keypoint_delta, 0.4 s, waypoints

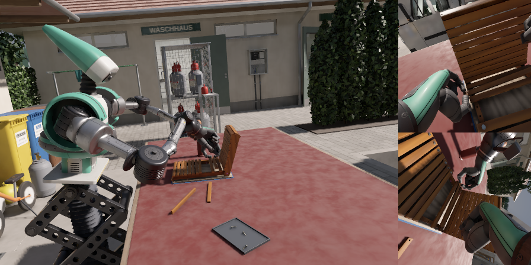R 42 367 1165, 58 78 -21, 20 11 97, 0, tips 21 44 80, 18 46 124, 6 43 74, -10 40 66, -22 38 60. L 32 452 1334, 9 92 -38, -99 5 -12, 2, tips 18 -34 106, 19 -57 108, 7 -45 63, -10 -43 56, -22 -42 51. Base. Camera 481, -2 22 97, 100 9 0

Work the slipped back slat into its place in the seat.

R500500500t499501500i499501500m500500500r500500500l500500500 L500499497505501503496501501t500496498i501504497m500501501r500500500l501501500 B500500500
